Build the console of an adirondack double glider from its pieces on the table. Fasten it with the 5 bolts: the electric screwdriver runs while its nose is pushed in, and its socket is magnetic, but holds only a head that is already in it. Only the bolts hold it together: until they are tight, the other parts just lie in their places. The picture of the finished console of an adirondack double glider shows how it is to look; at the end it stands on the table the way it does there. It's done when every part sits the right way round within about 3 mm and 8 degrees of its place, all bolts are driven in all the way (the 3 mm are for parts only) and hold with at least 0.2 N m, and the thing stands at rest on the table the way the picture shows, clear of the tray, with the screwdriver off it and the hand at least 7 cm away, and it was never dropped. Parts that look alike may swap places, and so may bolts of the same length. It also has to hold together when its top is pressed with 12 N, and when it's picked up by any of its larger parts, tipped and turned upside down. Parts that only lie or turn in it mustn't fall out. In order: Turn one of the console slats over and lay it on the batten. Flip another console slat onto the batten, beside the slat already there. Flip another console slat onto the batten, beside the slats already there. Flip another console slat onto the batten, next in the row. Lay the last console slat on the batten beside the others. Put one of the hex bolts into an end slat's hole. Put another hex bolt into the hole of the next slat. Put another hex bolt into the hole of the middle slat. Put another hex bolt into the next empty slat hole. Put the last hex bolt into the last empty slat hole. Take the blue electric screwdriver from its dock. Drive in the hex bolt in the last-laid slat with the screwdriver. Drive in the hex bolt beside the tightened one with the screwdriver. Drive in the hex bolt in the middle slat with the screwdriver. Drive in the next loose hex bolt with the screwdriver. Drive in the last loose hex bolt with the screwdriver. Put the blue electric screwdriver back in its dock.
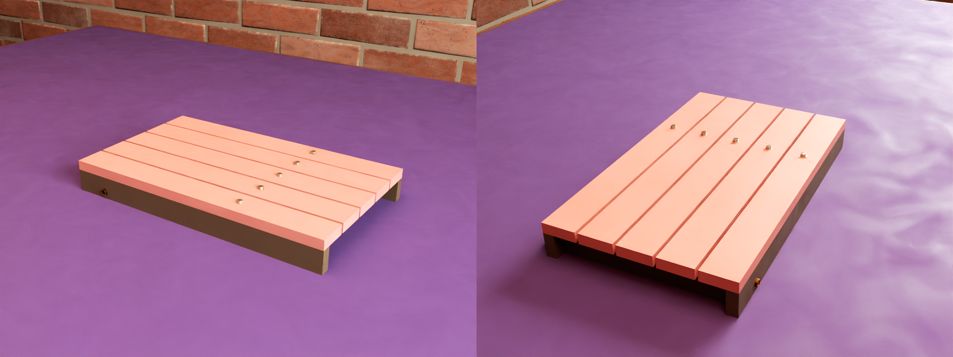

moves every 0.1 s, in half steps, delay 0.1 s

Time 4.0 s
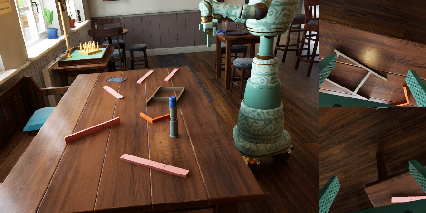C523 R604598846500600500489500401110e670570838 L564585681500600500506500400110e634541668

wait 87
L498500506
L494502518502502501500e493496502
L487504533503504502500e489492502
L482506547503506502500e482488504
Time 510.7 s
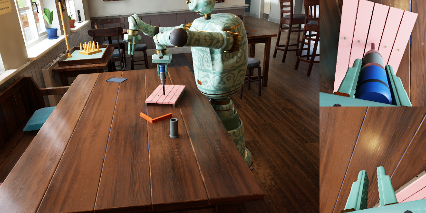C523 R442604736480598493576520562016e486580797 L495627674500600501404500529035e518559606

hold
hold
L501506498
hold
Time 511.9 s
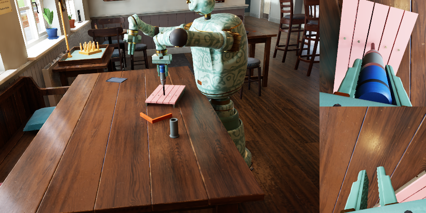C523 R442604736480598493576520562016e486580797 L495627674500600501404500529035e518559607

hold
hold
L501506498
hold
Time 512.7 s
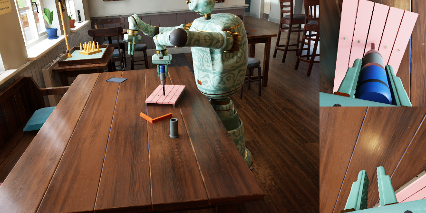C523 R442604736480598493576520562016e486580797 L495627674500600500404500529035e518559607

L501506498
hold
hold
hold
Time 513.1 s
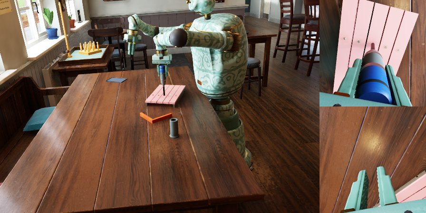C523 R442604736480598493576520562016e486580797 L495628674500600501404500529035e518559607

L502506501
hold
hold
L501506498
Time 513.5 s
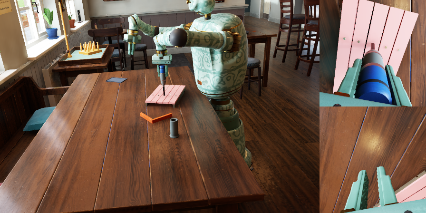C523 R442604736480598493576520562016e486580797 L495628674500600500404500529035e518559607

hold
hold
hold
L502508501
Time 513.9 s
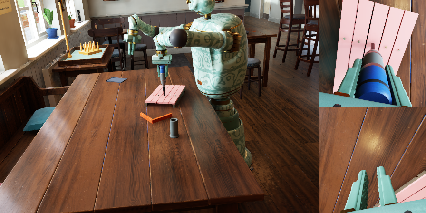C523 R442604736480598493576520562016e486580797 L495628674500600501404500529035e518559607

hold
L503506500
hold
hold
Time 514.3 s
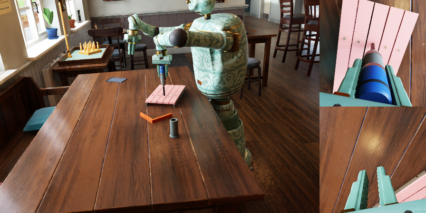C523 R442604736480598493576520562016e486580797 L496628674500600501404500529035e518559607

hold
hold
hold
L500506500
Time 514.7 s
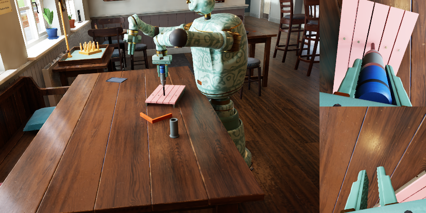C523 R442604736480598493576520562016e486580797 L496628674500600500404500529035e518559607

hold
L503506500
hold
hold
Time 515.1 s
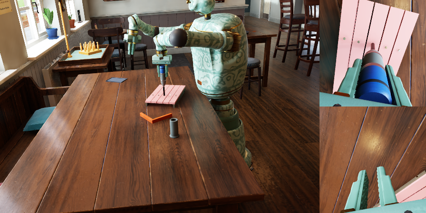C523 R442604736480598493576520562016e486580797 L496628674500600500404500529035e518559607

hold
L501508498
hold
L501506498
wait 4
Le501490506
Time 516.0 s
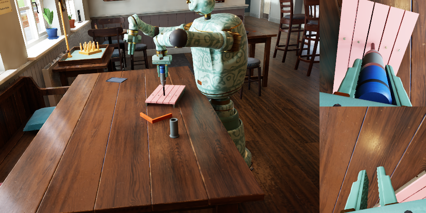C523 R442604736480598493576520562016e486580797 L495628674500600501404500529035e518560607

hold
hold
hold
hold
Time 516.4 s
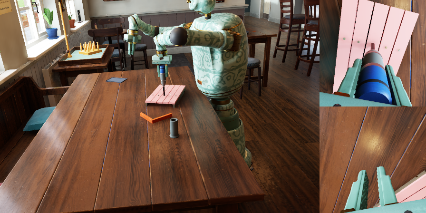C523 R442604736480598493576520562016e486580797 L495628674500600501404500529035e518558607

hold
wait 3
L502504501
L502500501
L502496501
